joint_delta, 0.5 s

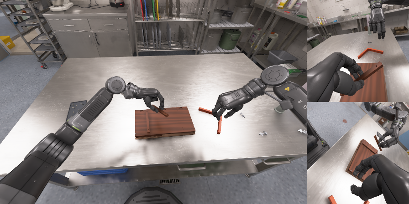R joints 39 62 -26 96 -75 92 112, 403 -332 151, 0 2 -100, -3 100 2, 22, tips 15 28 124, 24 65 125, 6 66 125, -10 41 66, -21 39 59. L joints 51 18 -46 86 85 -66 -13, 468 -56 145, -29 -42 -86, -47 85 -25, 7, tips 15 -36 124, 23 -59 125, 6 -57 125, -10 -43 56, -22 -42 51. Torso joints 275. Base. Camera 100 -7 603, 67 -4 -74, -6 -100 0

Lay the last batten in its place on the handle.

R500500500502500499501499t500500500i500500500m500500500r500500500l500500500 L599366375355447500361493t500489497i499503498m500506497r500501500l500500500
